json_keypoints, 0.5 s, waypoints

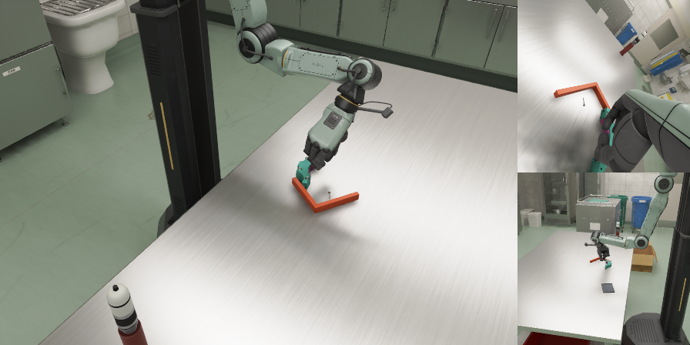R 453 -191 805, -17 13 -98, -32 -95 -7, 0, tips 22 43 128, 24 70 131, 8 52 90, -13 48 79. Base. Camera 694 -1130 1542, -33 71 -63, 91 41 -1
{"arm": {"points": [474.4, -207.0, 922.5, 456.6, -181.4, 806.2, 450.3, -200.4, 804.8], "thumb": [22.1, 42.7, 128.4], "index": [24.2, 70.3, 130.6], "middle": [8.2, 52.2, 89.8], "ring": [-13.3, 48.2, 79.3]}, "base": [0.0, 0.0, 0.000]}

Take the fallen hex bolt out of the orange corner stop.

{"arm": {"points": [477.4, -223.6, 913.7, 484.3, -213.7, 793.8, 469.8, -227.5, 793.6], "thumb": [22.3, 42.7, 127.8], "index": [24.1, 70.1, 130.7], "middle": [8.2, 52.3, 89.9], "ring": [-13.2, 48.2, 78.9]}}
